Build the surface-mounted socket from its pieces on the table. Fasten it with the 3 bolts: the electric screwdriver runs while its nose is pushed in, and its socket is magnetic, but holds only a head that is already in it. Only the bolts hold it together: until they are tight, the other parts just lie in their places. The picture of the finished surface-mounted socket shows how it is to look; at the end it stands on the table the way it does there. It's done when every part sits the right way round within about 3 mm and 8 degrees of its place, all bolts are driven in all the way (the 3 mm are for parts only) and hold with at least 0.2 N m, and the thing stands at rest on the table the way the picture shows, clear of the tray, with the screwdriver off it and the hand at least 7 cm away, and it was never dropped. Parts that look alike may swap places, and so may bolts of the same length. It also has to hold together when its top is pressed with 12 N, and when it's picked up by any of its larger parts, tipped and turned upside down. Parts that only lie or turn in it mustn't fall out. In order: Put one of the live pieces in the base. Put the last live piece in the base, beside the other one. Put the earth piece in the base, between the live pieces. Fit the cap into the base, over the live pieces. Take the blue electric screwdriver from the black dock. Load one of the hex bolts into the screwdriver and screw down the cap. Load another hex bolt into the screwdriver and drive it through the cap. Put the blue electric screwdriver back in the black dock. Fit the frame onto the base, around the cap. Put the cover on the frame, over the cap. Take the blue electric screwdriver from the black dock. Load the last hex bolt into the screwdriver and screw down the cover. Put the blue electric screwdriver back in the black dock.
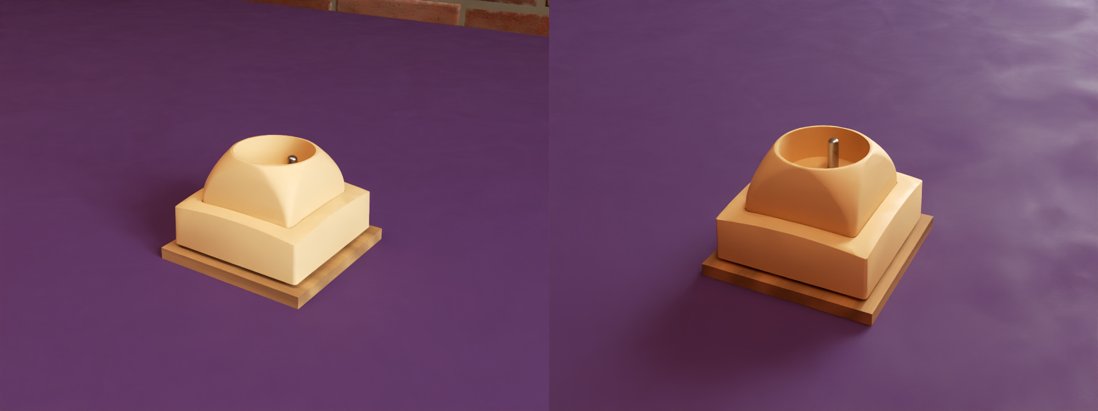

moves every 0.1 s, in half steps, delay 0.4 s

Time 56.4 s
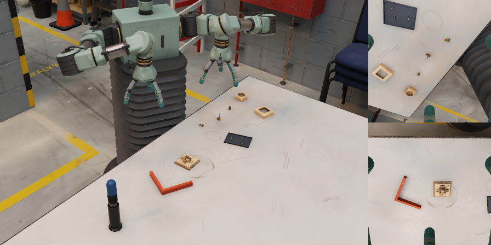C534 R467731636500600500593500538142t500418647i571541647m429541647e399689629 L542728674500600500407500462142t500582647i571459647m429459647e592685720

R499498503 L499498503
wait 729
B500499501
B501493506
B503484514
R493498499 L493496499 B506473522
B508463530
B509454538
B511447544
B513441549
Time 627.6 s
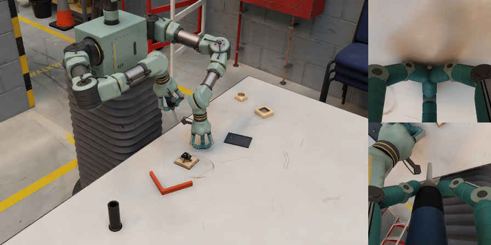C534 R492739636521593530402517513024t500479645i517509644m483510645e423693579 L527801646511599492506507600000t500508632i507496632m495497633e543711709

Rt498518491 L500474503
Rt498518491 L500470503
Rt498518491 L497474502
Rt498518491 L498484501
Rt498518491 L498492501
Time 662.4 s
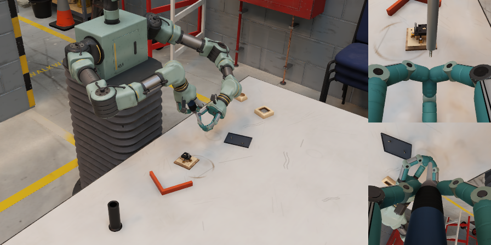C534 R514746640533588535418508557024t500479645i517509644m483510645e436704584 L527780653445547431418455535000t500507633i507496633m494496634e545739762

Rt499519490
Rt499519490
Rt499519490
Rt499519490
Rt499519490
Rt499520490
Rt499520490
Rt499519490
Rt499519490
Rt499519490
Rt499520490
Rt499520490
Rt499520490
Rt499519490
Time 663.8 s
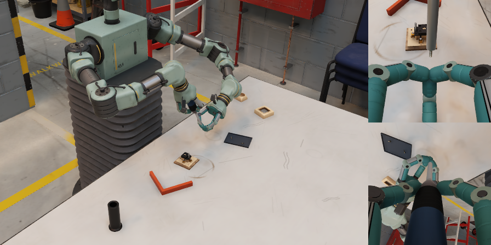C534 R514746640533588535418508557024t500479645i517509644m483510645e436704584 L527780653445547431418455535000t500507633i507496633m494496634e545739762

Rt499519490
Rt499520490
Rt499520490
Rt499520490
R497496500t499520490 Lt500497498i496502497m505503497
R498498494497494502500t499520490 L497490500t500493495i490505493m510506492
R500500484491488507500t499520490 L497480500t500488491i484509486m516510485
R504504469483476514500t499520490 L498472501t500485488i481511481m519511480
R507508454476466519500t499520490 L497470502i482510482m519511481
R508510443471456525500t499520490 L498478501i482510483
R511512436469450529500t499520490 Lm519511482
R511516436472448532500t499520490 L498494501
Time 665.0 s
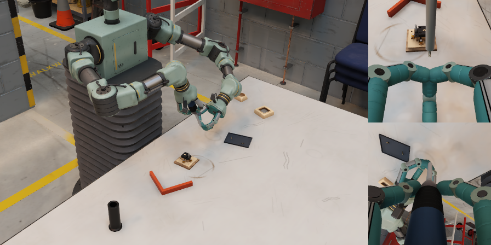C534 R515746639529590533416508553024t500479645i517509644m483510645e436703584 L526779653445547431418455535000t500506632i506497632m495497633e545739762

R509520440475452530500t499520490
R506524452483462524500t499520490
R501526466488472517500t499520490i481489489
R499526483t499520490
R497520492495492504500t499520490
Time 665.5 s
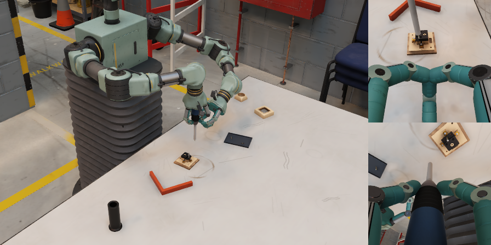C534 R516750625500598519402496521024t500479645i516509644m483510645e447691591 L527776653445547431418455535000t500506632i506497632m495497632e546737763

R496512498t499520490
Rt499520490
Rt499520490
Rt499520490
Rt499520490
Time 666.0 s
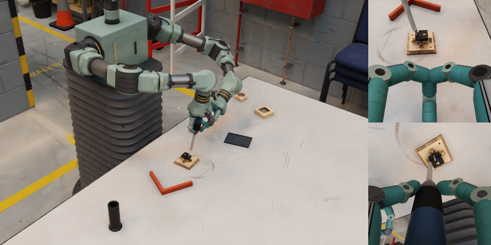C534 R517756619487599511401487505024t500479645i517509644m483510645e455689598 L527776653445547431418455535000t500506632i506497632m495497632e546737763

Rt499520490
Rt499520490
Rt499520490
Rt499520490
Rt499520490
Rt499520490
Rt499520490
Rt499520490
Rt499520490
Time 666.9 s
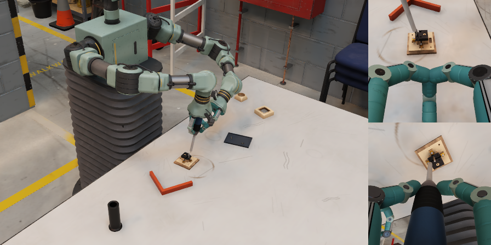C534 R517757619487599511401487505024t500479645i517509644m483510645e456690598 L527776653445547431418455535000t500506632i506497632m495497632e546737763

Rt499520490
Rt499520490
Rt499520490
Rt499520490m524484483
Rt499520490
Rt499520490
Rt499520490
Rt499520490
Rt499520490
Rt499520490
Rt499520490
Rt499520490
Rt499520490
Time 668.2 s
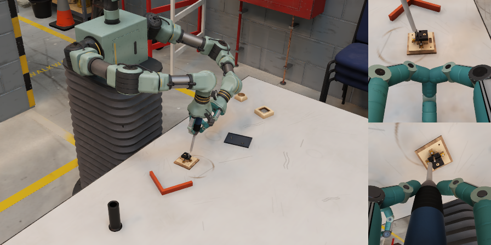C534 R517757619487599511401487505024t500479645i517509644m483510645e456690598 L527776653445547431418455535000t500506632i506497632m495497632e546737763

Rt499520490
Rt499520490
Rt499520490
Rt499520490
Rt499520489
Rt499520489
Rt499520490
Rt499520490
Rt499520490
Rt499520490
Rt499520490
Rt499520490
Rt499520490
Rt499520490
Rt499520490
Rt499520489
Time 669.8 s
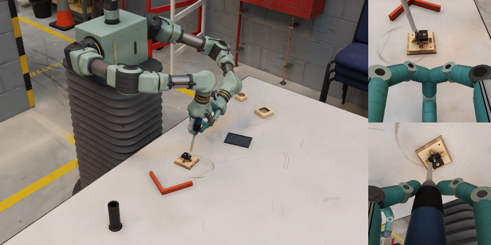C534 R517757619487599511401487505024t500479645i517509644m483510645e456690598 L527776653445547431418455535000t500506632i506497632m495497632e546737763

Rt499520489
Rt499520490
Rt499520490
Rt499520490
Rt499520490
Rt499520489
Rt499520489
Rt499520490
Rt499520490
R496498501502500499500t499520490
R496500501t499520489m524483483
R493504501t499520489
R493508501t499520490
R493510501t499520490
R494510502t499520490
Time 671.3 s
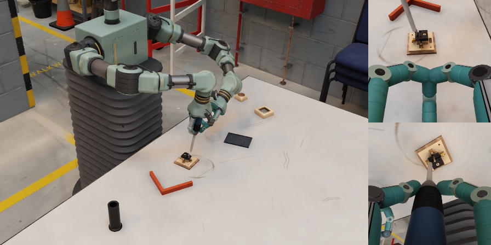C534 R517757619488599511401487505024t500479645i517509644m483510645e456690598 L527776653445547431418455535000t500506632i506497632m495497632e546737763

R496508501t499520489
R496506501t499520489
R497504500t499520489
R497502500t499520490
R497500500t499520490
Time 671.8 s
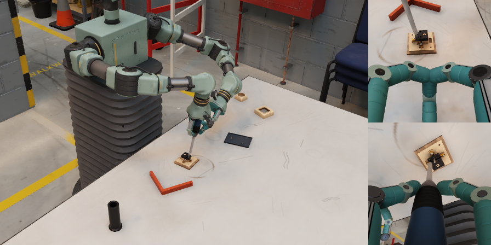C534 R516760619488599511401487505024t500479645i517509644m483510645e455692597 L527776653445547431418455535000t500506632i506497632m495497632e546737763

Rt499520490
Rt499520489
Rt499520489
Rt499520489
Rt499520489
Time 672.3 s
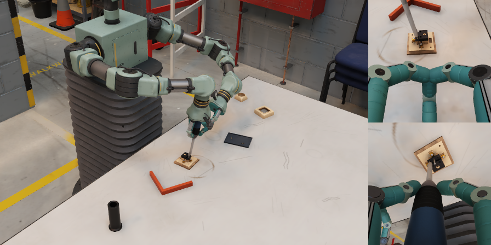C534 R516761619488599512401487505024t500479645i517509644m483510645e455693597 L527776653445547431418455535000t500506632i506497632m495497632e546737763

Rt499520490
Rt499520490
Rt499520489
Rt499520489
Rt499520489
Rt499520489
Rt499520490
Rt499520490
Rt499520489
Rt499520489
Rt499520489
Rt499520489
Rt499520489
Rt499520489
Rt499520489
Rt499520490
Rt499520490
Rt499520489
Rt499520489
Rt499520489
Rt499520489
Rt499520489
Rt499520489
Rt499520489
Rt499520490i480489489
Rt499520490
Rt499520489
Rt499520489
Rt499520489
Rt499520489
Rt499520489
Rt499520489
Rt499520489
Rt499520489i480489488
Rt499520489
Rt499520489
Rt499520489
Rt499520489
Rt499520489
Rt499520489
Rt499520489
Rt499520489
Rt499520489
Rt499520489
Rt499520489
Rt499520489
Rt499520489
Rt499520489m524484483
Rt499520489
R497496502499500498500t499520489
R497498502t499520490
Rt499520490
R496500501t499520489
Rt499520489
Rt499520489
Rt499520490
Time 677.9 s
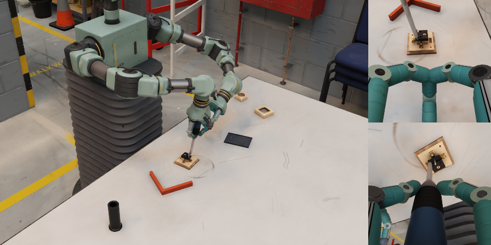C534 R516762620488599511401488505024t500479645i516509644m483510645e455693597 L527776653445547431418455535000t500506632i506497632m495497632e546737763

Rt499520490
Rt499520489
Rt499520489
Rt499520489
Rt499520490
R497496500t499520490
R499498498t499520489
Rt499520489
R500498497t499520489
R500498497t499520490
R500498497t499520490i480488488
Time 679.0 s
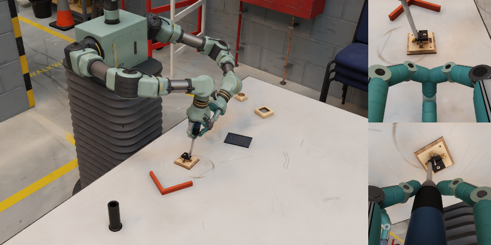C534 R516762620488599511401488505024t500479645i516509644m483510645e455693597 L527776653445547431418455535000t500506632i506497632m495497632e546737763

R502496499t499520490
R502496499t499520489
R502496499t499520489
R500498497t499520489
R502498496t499520490
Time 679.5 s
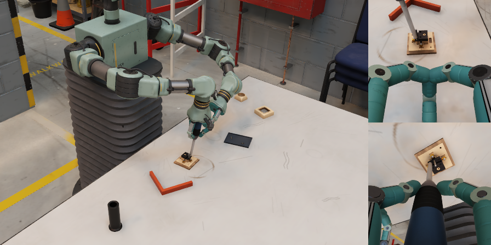C534 R517763619488599511401488505024t500479645i516509644m483510645e455693597 L527776653445547431418455535000t500506632i506497632m495497632e546737763

Rt499520490
Rt499520490
R491496505498500494500t499520490
R485494510495500491500t499520489
R479494512493500488500t499520489
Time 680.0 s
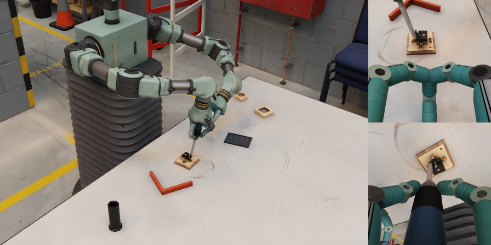C534 R518763618488599511401487505024t500479645i516509644m483510645e456694598 L527775653445547431418455535000t500506632i506497632m495497632e546737763

R479492512492500486500t499520489
R477494513493500488500t499520490m523484484
R480494513491500489500t499520490
R480494513491500489500t499520490
R480494513493500488500t499520489
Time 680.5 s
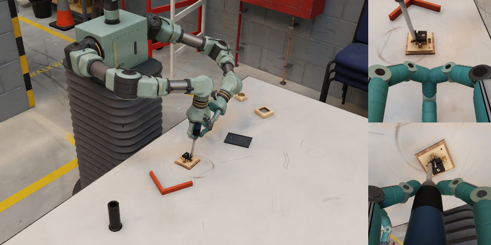C534 R517763619492599509400492505024t500479645i517509644m483510645e454693595 L527776653445547431418455535000t500506632i506497632m495497632e546737763

R482496509495500491500t499520489
Rt499520490
R494498502t499520490
Rt499520490
Rt499520490
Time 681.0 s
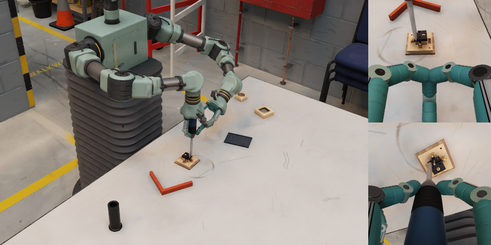C534 R513762622501600502400501505024t500479645i517509644m483510645e448693592 L527776653445547431418455535000t500506632i506497632m495497632e546737763

Rt499520490
Rt499520490
Rt499520490
Rt499520490
Rt499520490e505484506
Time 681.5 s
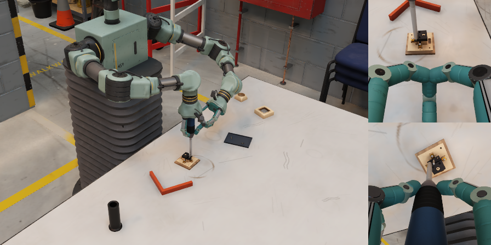C534 R512763622503600501400503505024t500479645i517509644m483510645e447693591 L527776653445547431418455535000t500506632i506497632m495497632e546737763

Rt499520490
Rt499520490
Rt499520490
Rt499520490
Rt499520490
Rt499520490
Rt499520490
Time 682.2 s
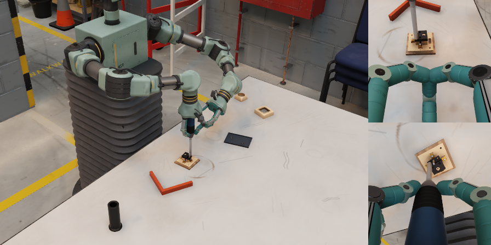C534 R512763622503600501400503505024t500479645i517509644m483510645e447691591 L527775653445547431418455535000t500506632i506497632m495497632e546737763

Rt499520490
Rt499520490
Rt499520490
Rt499520490
Rt499520490
Rt499520490
Rt499520490
Rt499520490
Rt499520490
Rt499520490
Rt499520490
Rt499520490
Rt499520490
Rt499520490
Rt499520490
Rt499520490
Rt499520490
Rt499520490
Rt499520490
Rt499520490
Rt499520490
Rt499520490
Rt499520490
Rt499520490
Rt499520490
Rt499520490
Rt499520490
Rt499520490
Rt499520490
Rt499520490
Rt499520490
Rt499520490
Rt499520490
Rt499520490
Rt499520490
Rt499520490
Rt499520490
Rt499520490
Rt499520490
Rt499520490
Rt499520490
R497496500t499520490
R499498498t499520490
Rt499520490
Rt499520490
Rt499520490
Rt499520490
Rt499520490
Rt499520490
Rt499520490
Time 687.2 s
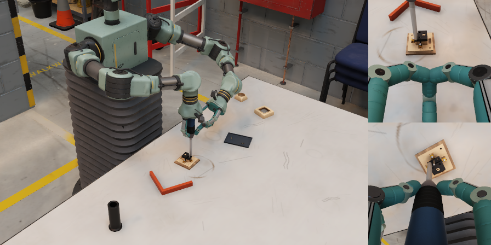C534 R512763622503600501400503505024t500479645i516509644m483510645e447691591 L527776653445547431418455535000t500506632i506497632m495497632e546737763

Rt499520490
Rt499520490
Rt499520490
Rt499520490
Rt499520490
Rt499520490
Rt499520490
Rt499520490
Rt499520490
Rt499520490
Rt499520490
Rt499520490
Rt499520490
Rt499520490
Rt499520490
Rt499520490
Rt499520490
Rt499520490
Rt499520490
Rt499520490
Rt499520490
Rt499520490
Rt499520490
Rt499520490
Rt499520490
Rt499520490
Rt499520490
Rt499520490
Rt499520490
Rt499520490
Rt499520490
Rt499520490
Rt499520490
Rt499520490
Rt499520490
Rt499520490
Rt499520490
Rt499520490
Rt499520490
Rt499520490
Rt499520490
Rt499520490
Rt499520490
Rt499520490
Rt499520490
Rt499520490
Rt499520490
Rt499520490
Rt499520490
Rt499520490
Rt499520490
R497500500t499520490
R496506501t499520490
R496512501t499520490
Rt499520490
Rt499520489
R497506500t499520489
Rt499520490
Rt499519490
R497508500t499519490
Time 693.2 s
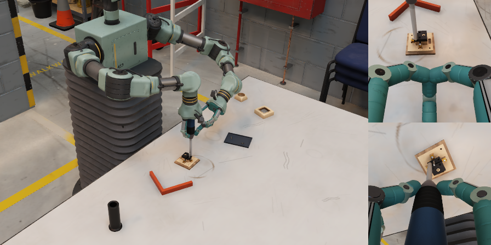C534 R512764622504600501400503505024t500479645i517509644m483510645e448692591 L526775653445547431418455535000t500506632i506497632m495497632e546737763

Rt499519490
Rt499519490
R496506501t499519490
Rt499519490
Rt499519490
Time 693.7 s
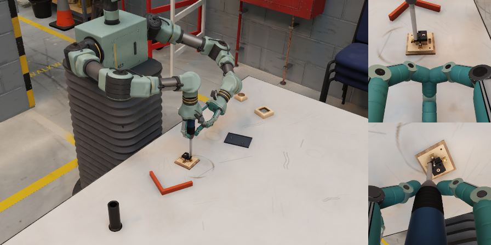C534 R512764622503600501400503505024t500479645i516509644m483510645e448692591 L526775653445547431418455535000t500506632i506497632m495497632e546737763

Rt499519490
Rt499519490
Rt499519490
R497506500t499519490
Rt499519490
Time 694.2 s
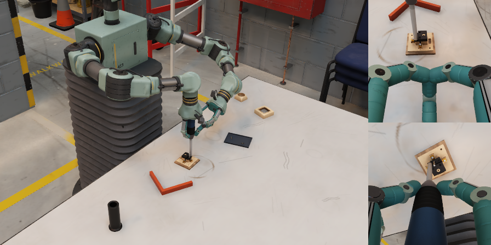C534 R512764622503600501400503505024t500479645i517509644m483510645e448692591 L526775653445547431418455535000t500506632i506497632m495497632e546737763

Rt499519490
R496506501t499519490
Rt499519490
R496506501t499519490
Rt499519490
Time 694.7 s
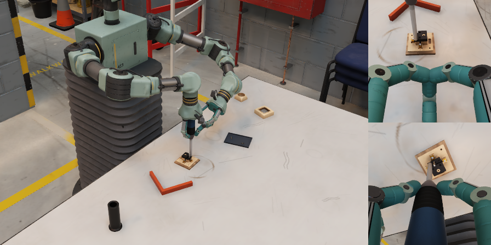C534 R512764622503600501400503505024t500479645i516509644m483510645e448692591 L526775653445547431418455535000t500506632i506497632m495497632e546737763

Rt499519490
R496500501t499519490
R496496501t499519490
R496494501t499519490
Rt499519490
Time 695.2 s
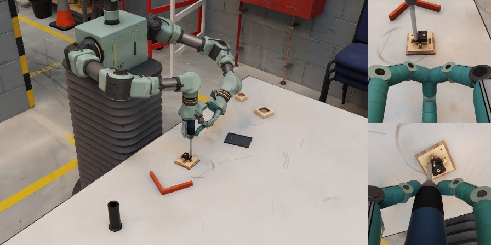C534 R512765622503600501400503505024t500479645i517509644m483510645e448692591 L527775653445547431418455535000t500506632i506497632m495497632e546737763

Rt499519490i479489487
Rt499519490
R497498500t499519490
Rt499519490
Rt499519490
Rt499519490
Rt499519490
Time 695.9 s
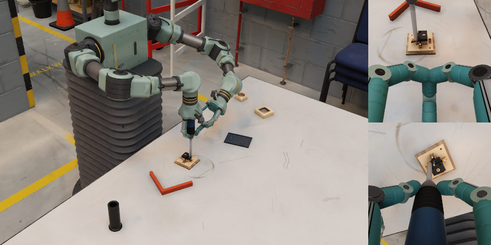C534 R512764622503600501400503505024t500479645i516509644m483510645e448692591 L527775653445547431418455535000t500506632i506497632m495497632e546737763

Rt499519490
Rt499519490i480488487
Rt499519490
Rt499519490
Rt499519490
Rt499519490
Rt499519490
Rt499519490
Rt499519490
Rt499519490
Rt499519490
Rt499519490
Rt499519490
Rt499519490
Rt499519490
Rt499519490
Rt499519490
Rt499519490
Rt499519490
Rt499519490
Rt499519490
Rt499519490
Rt499519490
Rt499519490
Rt499519490
Rt499519490
Rt499519490
Rt499519490
Rt499519490
Rt499519490
Rt499519490
Rt499519490
Rt499519490
Rt499519490
Rt499519490
Rt499519490
Rt499519490
Rt499519490
Rt499519490
Rt499519490
Rt499519490
Rt499519490
Rt499519490
Rt499519490
Rt499519490
Rt499519490
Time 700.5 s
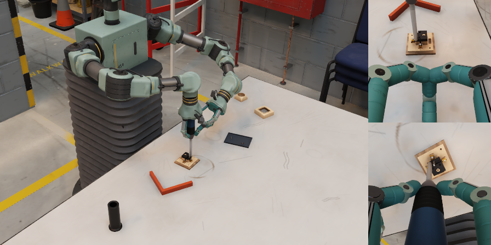C534 R512764622503600501400503505024t500479645i516509644m483510645e448692591 L527775653445547431418455535000t500506632i506497632m495497632e546737763

Rt499519490
R497504500t499519490
R497514500t499519490
R496518501t499519490
R496516501t499519490
R497508500t499519490
R497498500t499519490
R497492500t499519490
Rt499519490
R496498501t499520490i477491488m521482485
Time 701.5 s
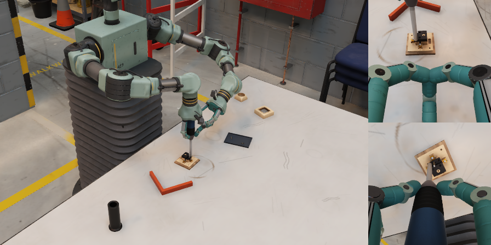C534 R512765622504600501400504505023t500479645i516509644m483510644e448692591 L526775653445547431418455535000t500506632i506497632m495497632e546737763

Rt499520490
Rt499520490m521482484
Rt499520490
Rt499520490
Rt499520490
